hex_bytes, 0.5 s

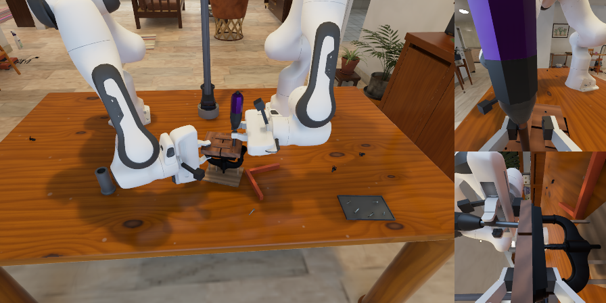R -59 537 670, 89 0 46, 0 100 0, 34. L 30 467 680, -100 0 0, 0 0 100, 29. Camera 669, 1 63 78, 100 -1 0

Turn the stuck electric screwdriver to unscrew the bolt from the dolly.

8008007FF800800800FFF7FC7F27FE3BB7F6847A59
